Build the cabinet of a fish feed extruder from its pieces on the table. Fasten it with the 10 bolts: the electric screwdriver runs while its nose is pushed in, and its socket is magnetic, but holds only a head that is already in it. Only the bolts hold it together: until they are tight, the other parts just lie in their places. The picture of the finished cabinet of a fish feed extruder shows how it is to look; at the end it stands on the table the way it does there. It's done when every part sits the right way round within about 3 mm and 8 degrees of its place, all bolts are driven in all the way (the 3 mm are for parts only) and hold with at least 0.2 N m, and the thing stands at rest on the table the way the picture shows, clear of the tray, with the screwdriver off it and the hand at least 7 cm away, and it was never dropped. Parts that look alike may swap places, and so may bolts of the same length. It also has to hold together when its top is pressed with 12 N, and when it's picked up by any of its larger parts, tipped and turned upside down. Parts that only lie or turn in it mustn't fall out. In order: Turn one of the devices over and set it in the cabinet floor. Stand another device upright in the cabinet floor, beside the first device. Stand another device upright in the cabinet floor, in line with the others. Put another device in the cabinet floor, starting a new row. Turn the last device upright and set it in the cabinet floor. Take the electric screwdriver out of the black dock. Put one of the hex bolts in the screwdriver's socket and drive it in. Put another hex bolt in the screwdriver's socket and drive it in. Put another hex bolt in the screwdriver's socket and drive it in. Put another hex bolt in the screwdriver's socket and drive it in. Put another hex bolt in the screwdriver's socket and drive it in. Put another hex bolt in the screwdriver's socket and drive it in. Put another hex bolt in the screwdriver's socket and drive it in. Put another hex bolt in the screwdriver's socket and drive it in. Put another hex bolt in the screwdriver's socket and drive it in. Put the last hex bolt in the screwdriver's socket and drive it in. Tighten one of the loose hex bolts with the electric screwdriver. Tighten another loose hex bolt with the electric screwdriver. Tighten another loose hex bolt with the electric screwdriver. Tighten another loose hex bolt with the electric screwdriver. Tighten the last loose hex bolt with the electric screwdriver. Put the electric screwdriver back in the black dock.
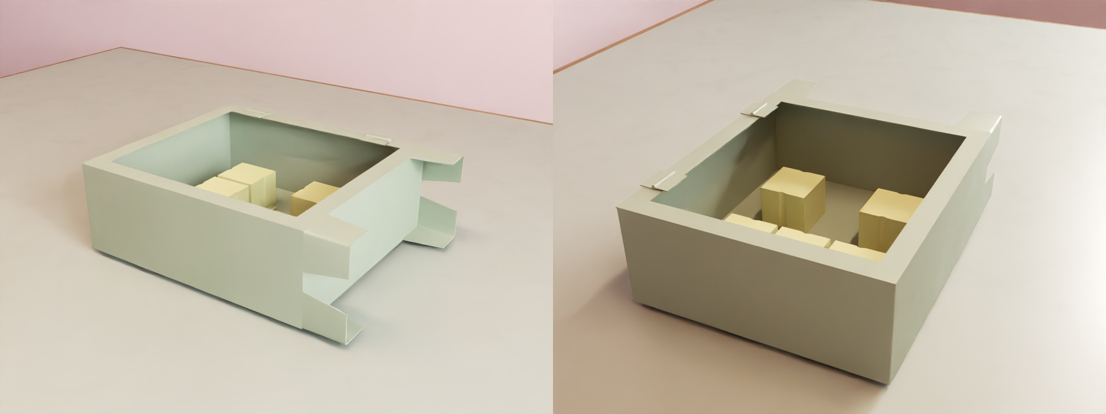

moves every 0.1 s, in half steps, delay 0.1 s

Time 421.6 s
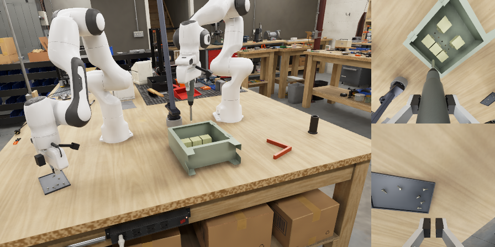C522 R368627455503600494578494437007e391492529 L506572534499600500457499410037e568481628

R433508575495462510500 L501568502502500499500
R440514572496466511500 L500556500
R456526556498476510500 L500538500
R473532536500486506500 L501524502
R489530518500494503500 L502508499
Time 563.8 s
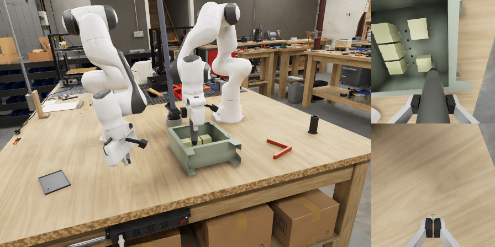C522 R439625460519598496476500403002e403491532 L507604492500600500521500402037e546493587

L500502500
L500504500
L500506500
L500508500
L500508500
hold
L500508500
hold
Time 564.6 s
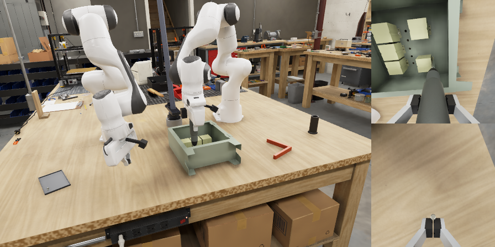C522 R439625460519598496476500403002e403491532 L506604492500600500521500402037e545493586

hold
L498508501
hold
L500506500
hold
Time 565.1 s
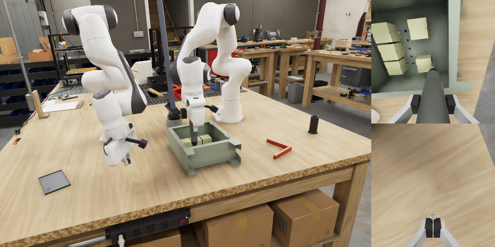C522 R439625460519598496476500403002e403491532 L506604492500600500522500402037e545493586

hold
hold
hold
hold
hold
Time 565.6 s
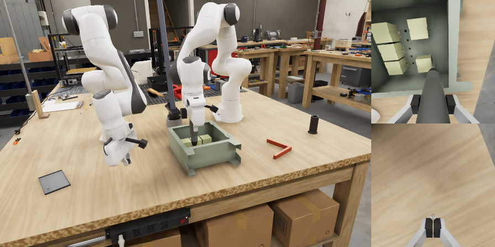C522 R439625460519598496476500403002e403491532 L506604491500600500522500402037e545493586

hold
hold
hold
hold
hold
